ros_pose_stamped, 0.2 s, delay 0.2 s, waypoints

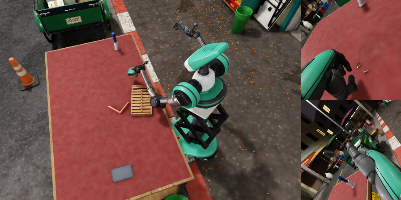R 608 -353 344, 64 76 4, 76 -64 3, 0, tips 64 96 80, 23 80 105, 5 84 111, -13 78 105, -32 68 91. L 672 137 52, 3 -1 -100, -100 -7 -3, 2, tips 17 -34 106, 18 -60 108, 6 -43 74, -10 -40 66, -21 -39 59. Base. Camera -349 999 1579, 39 -41 -83, -74 -67 -2
right_pose: {position: {x: 0.6081, y: -0.3526, z: 0.3444}, orientation: {x: -0.624, y: -0.303, z: -0.658, w: 0.293}}
right_gripper: {position: 0.0000}
right_thumb: {thumb_x: 0.0644, thumb_y: 0.0957, thumb_z: 0.0799}
right_index: {index_x: 0.0234, index_y: 0.0802, index_z: 0.1047}
right_middle: {middle_x: 0.0049, middle_y: 0.0841, middle_z: 0.1108}
right_ring: {ring_x: -0.0131, ring_y: 0.0780, ring_z: 0.1053}
right_little: {little_x: -0.0318, little_y: 0.0683, little_z: 0.0910}
left_pose: {position: {x: 0.6719, y: 0.1368, z: 0.0522}, orientation: {x: -0.732, y: 0.681, z: -0.014, w: 0.007}}
left_gripper: {position: 0.0022}
left_thumb: {thumb_x: 0.0171, thumb_y: -0.0344, thumb_z: 0.1062}
left_index: {index_x: 0.0183, index_y: -0.0599, index_z: 0.1077}
left_middle: {middle_x: 0.0061, middle_y: -0.0432, middle_z: 0.0742}
left_ring: {ring_x: -0.0099, ring_y: -0.0402, ring_z: 0.0660}
left_little: {little_x: -0.0212, little_y: -0.0395, little_z: 0.0594}
base: {forward: 0.0000, left: 0.0000, turn_left: 0.000}

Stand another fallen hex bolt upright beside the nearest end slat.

right_pose: {position: {x: 0.6076, y: -0.3524, z: 0.3450}, orientation: {x: -0.623, y: -0.304, z: -0.657, w: 0.296}}
right_gripper: {position: 0.0007}
right_thumb: {thumb_x: 0.0646, thumb_y: 0.0960, thumb_z: 0.0800}
right_index: {index_x: 0.0229, index_y: 0.0795, index_z: 0.1051}
right_middle: {middle_x: 0.0049, middle_y: 0.0843, middle_z: 0.1109}
right_ring: {ring_x: -0.0130, ring_y: 0.0781, ring_z: 0.1053}
left_pose: {position: {x: 0.6780, y: 0.1363, z: 0.0515}, orientation: {x: -0.746, y: 0.666, z: -0.015, w: 0.010}}
left_gripper: {position: 0.0018}
left_thumb: {thumb_x: 0.0172, thumb_y: -0.0349, thumb_z: 0.1062}
left_index: {index_x: 0.0176, index_y: -0.0593, index_z: 0.1076}
left_middle: {middle_x: 0.0061, middle_y: -0.0432, middle_z: 0.0739}
left_ring: {ring_x: -0.0099, ring_y: -0.0402, ring_z: 0.0661}
left_little: {little_x: -0.0212, little_y: -0.0395, little_z: 0.0595}
base: {forward: 0.0003, left: -0.0001, turn_left: 0.000}
